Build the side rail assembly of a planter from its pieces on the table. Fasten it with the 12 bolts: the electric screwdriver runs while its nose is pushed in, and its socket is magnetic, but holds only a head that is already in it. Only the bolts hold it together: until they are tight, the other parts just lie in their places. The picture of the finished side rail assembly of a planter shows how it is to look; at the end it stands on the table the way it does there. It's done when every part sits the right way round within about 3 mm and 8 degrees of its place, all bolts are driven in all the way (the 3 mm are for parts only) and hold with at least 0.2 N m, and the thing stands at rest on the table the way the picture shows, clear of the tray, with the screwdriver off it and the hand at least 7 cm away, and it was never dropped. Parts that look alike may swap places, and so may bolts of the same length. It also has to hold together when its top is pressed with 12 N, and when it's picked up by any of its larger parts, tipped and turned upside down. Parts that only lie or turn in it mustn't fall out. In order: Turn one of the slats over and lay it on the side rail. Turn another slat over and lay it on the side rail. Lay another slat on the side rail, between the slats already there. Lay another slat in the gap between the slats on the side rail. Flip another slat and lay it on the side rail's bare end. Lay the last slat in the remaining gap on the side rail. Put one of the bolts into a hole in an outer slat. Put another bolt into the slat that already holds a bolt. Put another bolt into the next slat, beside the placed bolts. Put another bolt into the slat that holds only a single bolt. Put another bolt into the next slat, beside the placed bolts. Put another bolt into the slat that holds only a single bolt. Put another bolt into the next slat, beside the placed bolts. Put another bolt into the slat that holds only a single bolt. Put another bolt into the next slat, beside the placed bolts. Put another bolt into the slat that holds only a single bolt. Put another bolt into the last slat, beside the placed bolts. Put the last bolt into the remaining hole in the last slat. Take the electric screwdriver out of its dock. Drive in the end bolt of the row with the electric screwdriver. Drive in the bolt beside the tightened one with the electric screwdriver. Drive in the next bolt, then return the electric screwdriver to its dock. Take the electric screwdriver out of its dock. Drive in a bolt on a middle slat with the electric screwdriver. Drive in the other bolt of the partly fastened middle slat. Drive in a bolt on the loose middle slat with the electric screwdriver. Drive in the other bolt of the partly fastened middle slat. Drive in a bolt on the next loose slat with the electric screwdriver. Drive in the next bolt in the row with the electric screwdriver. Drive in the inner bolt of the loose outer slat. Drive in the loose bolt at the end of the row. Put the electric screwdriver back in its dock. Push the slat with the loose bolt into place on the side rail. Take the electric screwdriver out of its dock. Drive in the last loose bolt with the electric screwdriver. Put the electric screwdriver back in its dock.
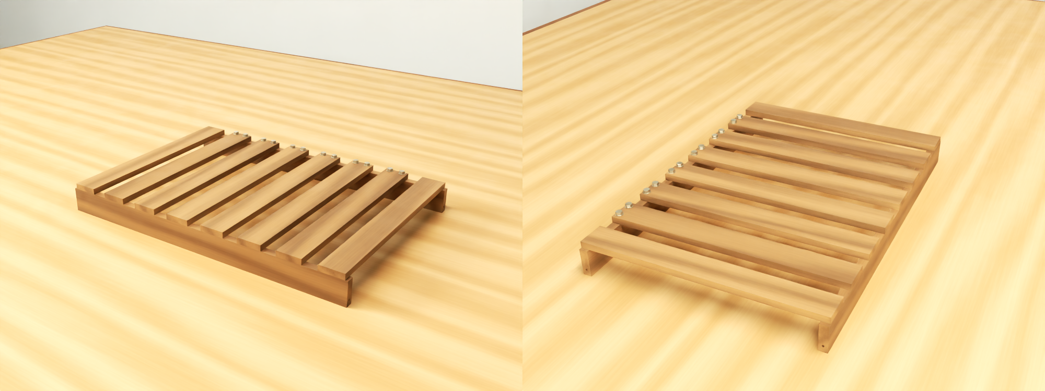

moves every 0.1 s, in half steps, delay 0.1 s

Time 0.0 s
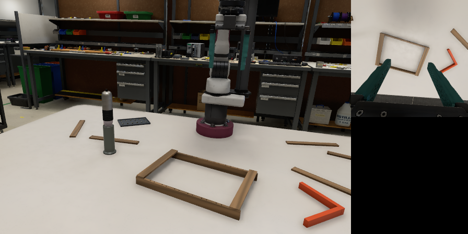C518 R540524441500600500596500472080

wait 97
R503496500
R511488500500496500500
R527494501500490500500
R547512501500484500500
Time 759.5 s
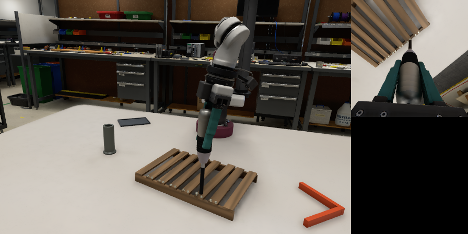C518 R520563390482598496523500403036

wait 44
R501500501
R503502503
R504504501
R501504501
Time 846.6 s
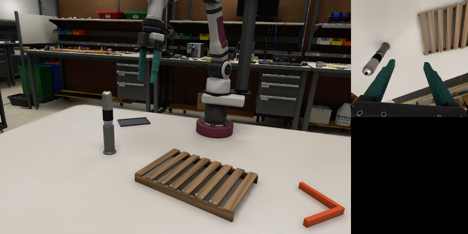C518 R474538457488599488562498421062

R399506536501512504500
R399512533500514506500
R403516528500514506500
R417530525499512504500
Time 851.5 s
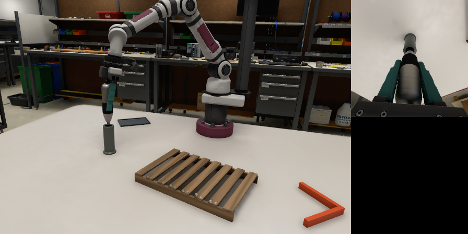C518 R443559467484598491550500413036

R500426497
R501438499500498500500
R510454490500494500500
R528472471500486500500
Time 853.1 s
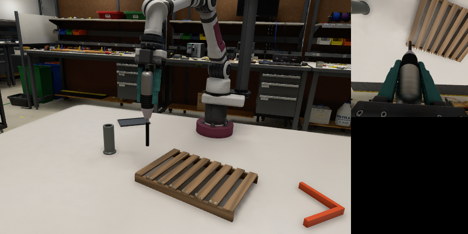C518 R487550424495598483596500471036

R574512430499462499500
R574516432499464499500
R574520432497464500500
R571520432497464500500
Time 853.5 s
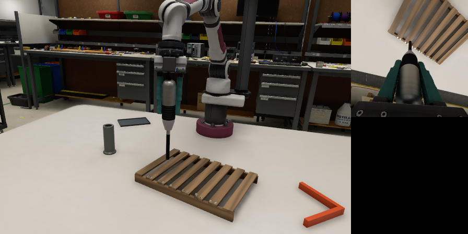C518 R503553409500599483600500499036

R565518435499466499500
R563520441499470499500
R554522450497474500500
R540522458497480500500
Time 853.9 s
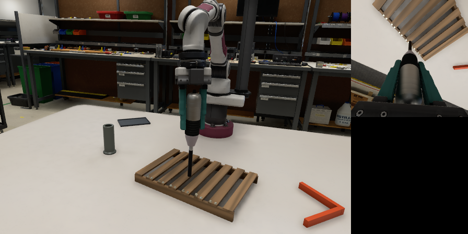C518 R519559394504599483597500525036

R525520469499488499500
R512518481499494499500
R503512491
hold
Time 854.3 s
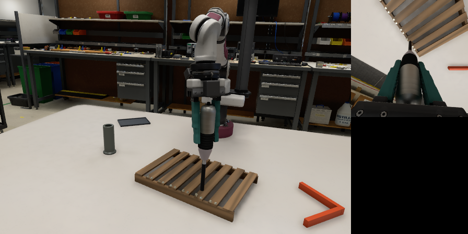C518 R522563390506598483595500531036

hold
hold
hold
hold
hold
hold
hold
hold
R500498500
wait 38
R499500499
R497504497
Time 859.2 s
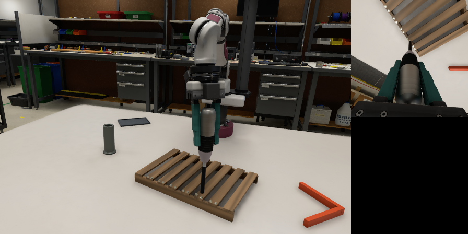C518 R522563390506598483595500531036

R497506497
R499506499
R500504500
R500504500
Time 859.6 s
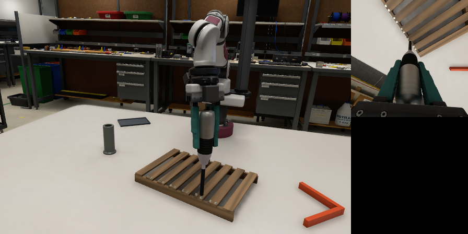C518 R522565389506598483595500531036

R500504500
R500502500
R500502500
R500504500
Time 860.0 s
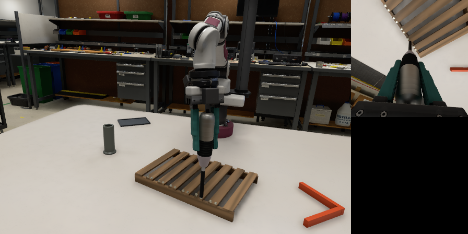C518 R522566389506598483595500531036

R500506500
R500508500
R500510500
R500510500
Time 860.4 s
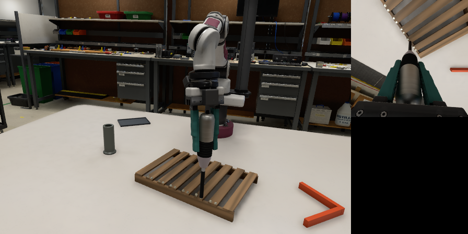C518 R522567389506598483595500531036

R500508500
hold
hold
hold
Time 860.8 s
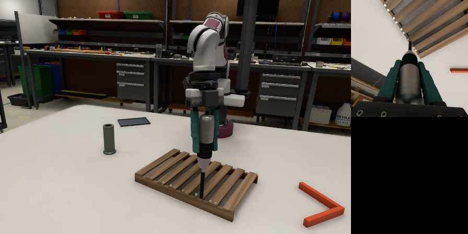C518 R522567389506598483595500532036

hold
hold
hold
hold
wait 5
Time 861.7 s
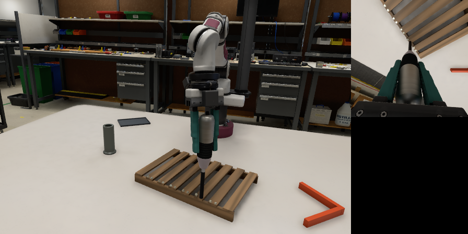C518 R522567389506598483595500531036

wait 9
R500506500
hold
hold
hold
hold
hold
hold
hold
hold
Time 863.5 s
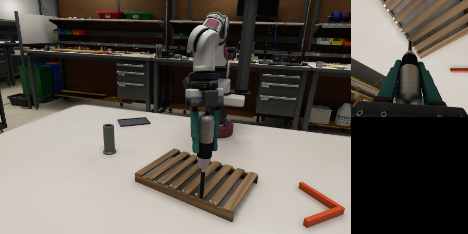C518 R522567389506598483595500531036

hold
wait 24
R500502500
R500496500
R506492503499500504500
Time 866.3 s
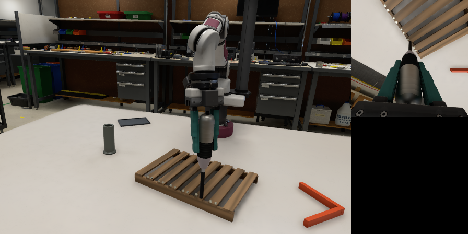C518 R522566389506598483595500531036

R514494505496500513500
R524494507495500520500
R528498508493500524500
R530500509493500524500
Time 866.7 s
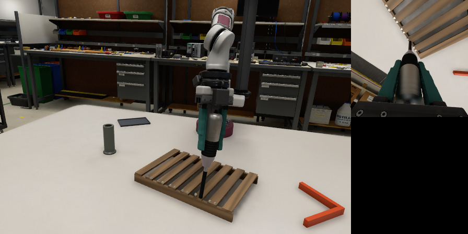C518 R526566390491597478594516531036

R527500512492500523500
R524502512495498520500
R520500511496500516500
R513498507497500509500
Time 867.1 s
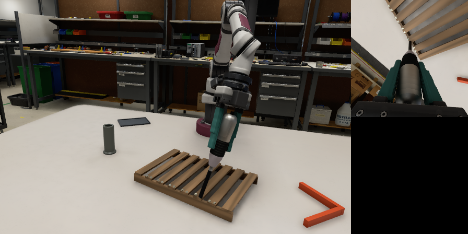C518 R531567393476593472590532529036

R507490501
R494484497504500493500
R479478493508502480500
R469480492508502474500
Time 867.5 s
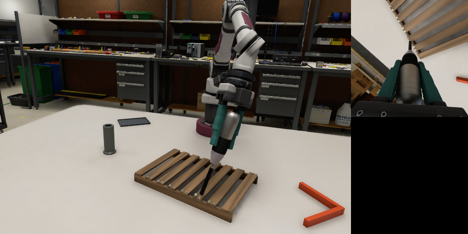C518 R530564392481595475592526530035

R466486489507500476500
R469494489505500477500
R470498491504500479500
R473500493505500483500
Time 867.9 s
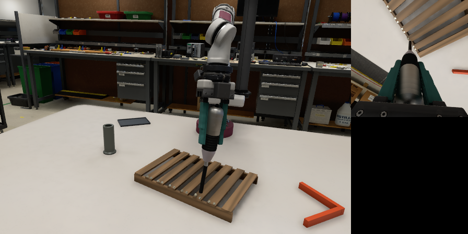C518 R523563390499598480595507531036

R480502495504500487500
R487502496501500493500
R493500499500500497500
hold
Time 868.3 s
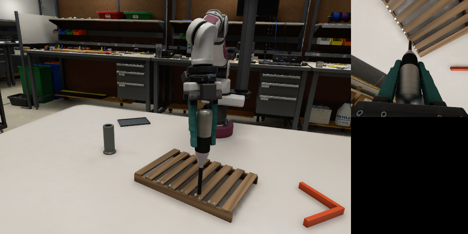C518 R520563389506598482595500531036

hold
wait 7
R499498501
R493500504
R489500506
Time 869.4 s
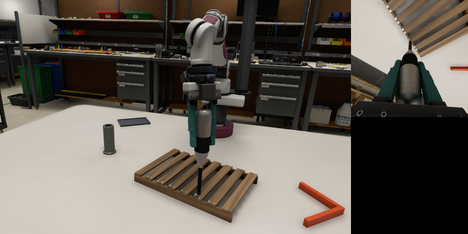C518 R520564390506598482595500531036

R490500504
R494500503
R499500501
R500500500
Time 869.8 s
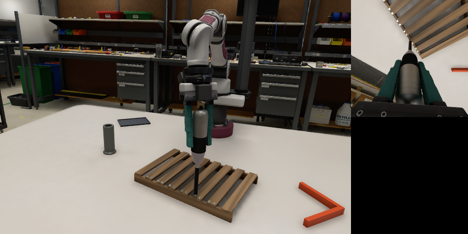C518 R518564390506598482595500531036

R501502501
hold
hold
hold
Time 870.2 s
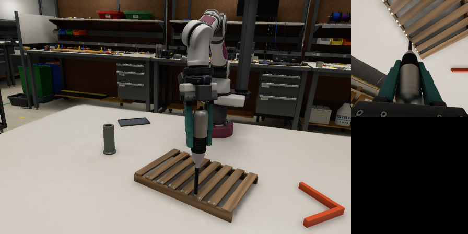C518 R518564391506598482595500531036

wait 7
R500502500
R499504501
R500506500
R500508500
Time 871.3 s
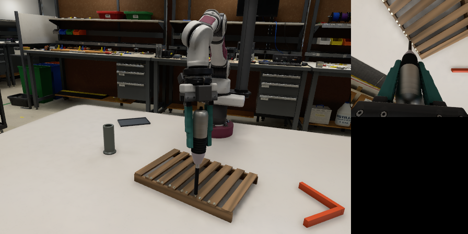C518 R518565391506598482595500531036

R500510500
R500510500
hold
R503508500501502499500
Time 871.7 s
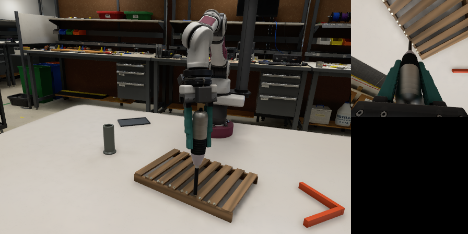C518 R518565391505598482595501531036

hold
R501508499
hold
hold
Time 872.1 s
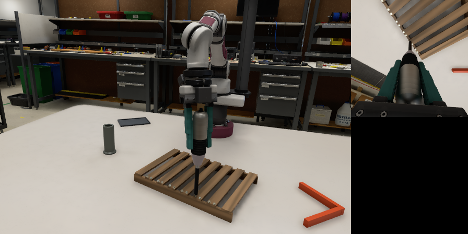C518 R518566391505598482595500530036

hold
hold
R500508500
hold
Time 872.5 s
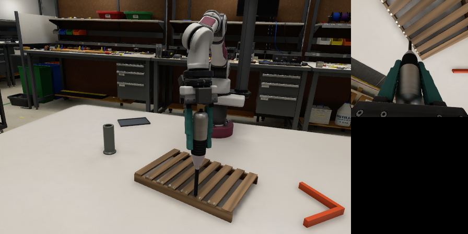C518 R518566391506598482595500530036

hold
hold
hold
hold
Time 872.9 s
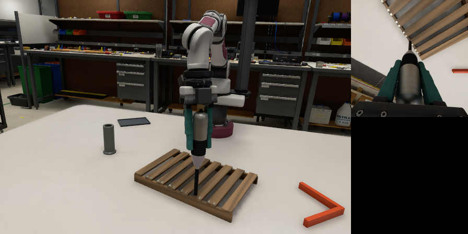C518 R518566391506598482595500530036

R499506501
R499506499
R499506499
hold
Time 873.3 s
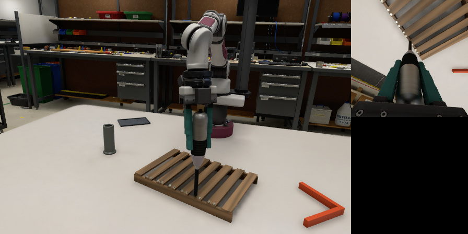C518 R518566391506598483595499530036

R500506500
hold
R499506501
hold
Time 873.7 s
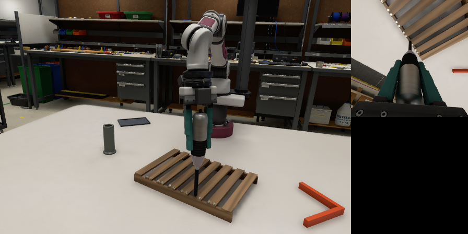C518 R518566391506598482595500530036

hold
hold
R500506500
hold
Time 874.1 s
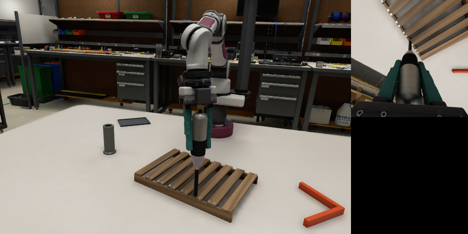C518 R518566391506598482595499530036

R499506499
hold
R500508500
hold
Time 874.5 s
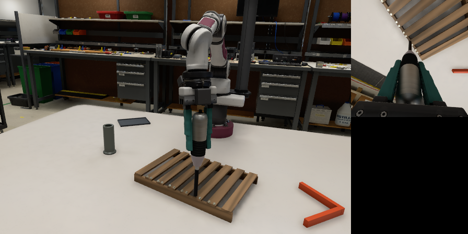C518 R518567391506598482595499530036

R501504501
hold
hold
R500506500
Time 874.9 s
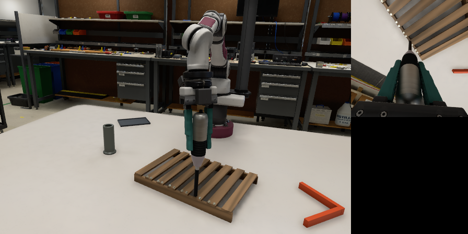C518 R518566391506598482595500530036

hold
R500508500
hold
hold
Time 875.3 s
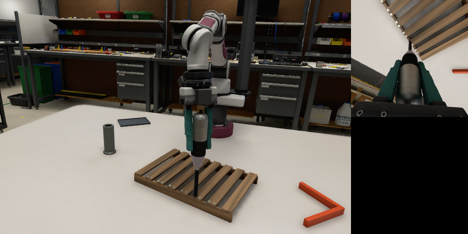C518 R518567391506598482595500530036

R500506497
hold
R500508500
hold
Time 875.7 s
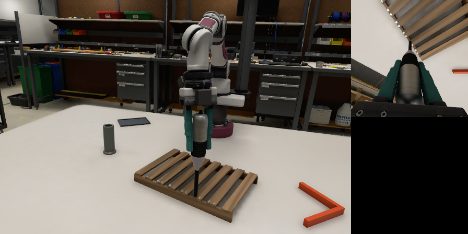C518 R518567391506598483595500530036

hold
hold
hold
hold
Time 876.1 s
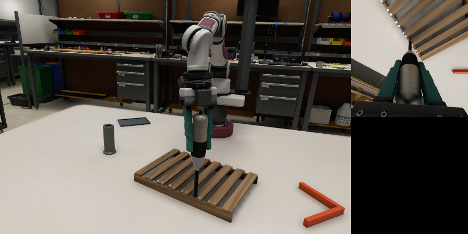C518 R518567391506598483595500530036

hold
hold
hold
hold
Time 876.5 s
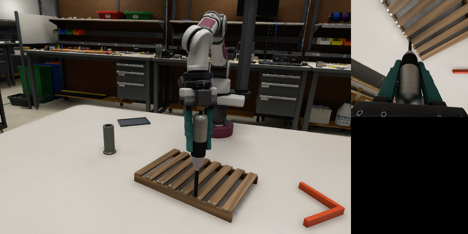C518 R518567391506598483595500530036

R500504500
hold
R500506500500500500500
hold
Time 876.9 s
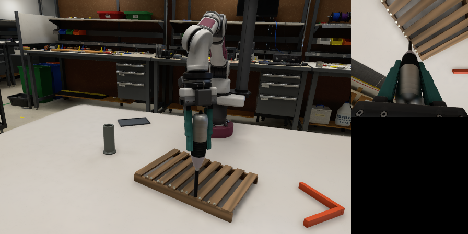C518 R518567391506598482595500530036

hold
hold
hold
hold
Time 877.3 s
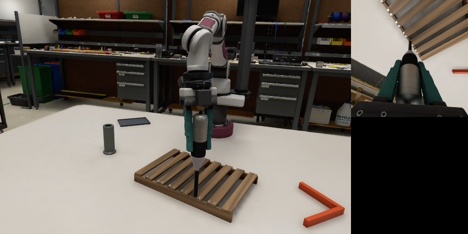C518 R518567391506598482595500530036

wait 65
R500502500
R500498500
R499496501
R499496501
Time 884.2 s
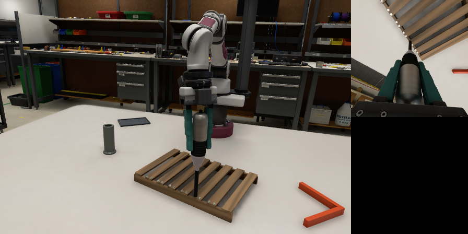C518 R518566391506598482595500530036

hold
hold
R499500501
R499504501
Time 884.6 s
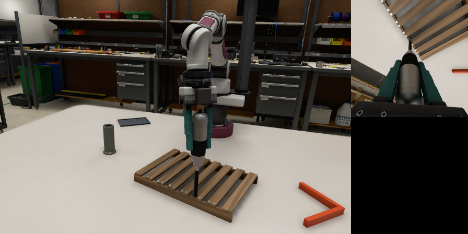C518 R518566391506598482595500530036

R500508500
R499510499
hold
hold
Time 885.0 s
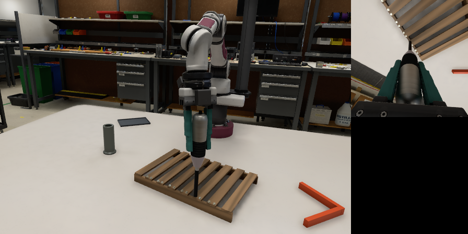C518 R518567391507598482595499532036

hold
hold
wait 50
R499502499
R499494499
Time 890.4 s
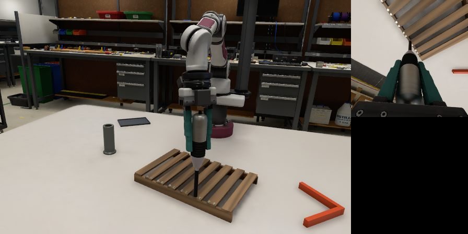C518 R518567391506598482595499530036

R506494500499500507500
R518498504495500514500
R527498509493500521500
R531498511492500526500
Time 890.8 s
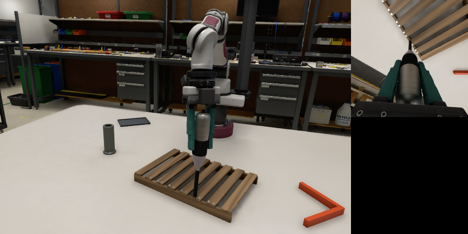C518 R520566391498598480595508530036

R531498514493500524500
R530502512493500521500
R527502509495498517500
R520500508497500514500
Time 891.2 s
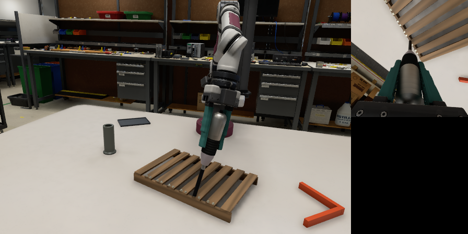C518 R527567394480594473592528529036

R510496504
R503490503
R496480501500500497500
R493470504500502497500
